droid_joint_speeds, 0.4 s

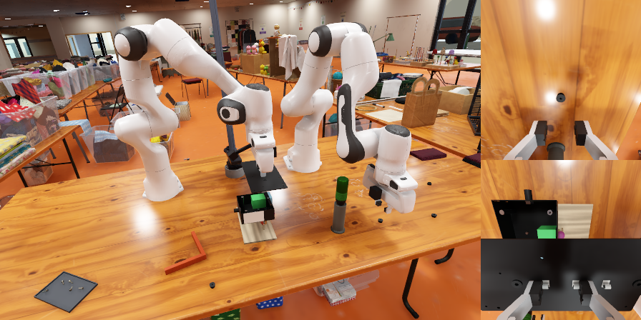R joints 16 3 32 133 -2 44 -35, 403 19 221, 0 0 -100, -100 10 0, 42. L joints -5 20 0 138 1 22 -97, 551 411 70, 0 0 -100, 100 0 0, 32. Camera 1190 -217 651, -88 19 -43, 24 97 -7

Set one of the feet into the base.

[-0.04, -0.02, -0.03, 0.18, 0.02, -0.16, -0.06, 0.60, -0.01, 0.20, 0.01, -0.05, 0.00, -0.15, 0.00, 0.61]
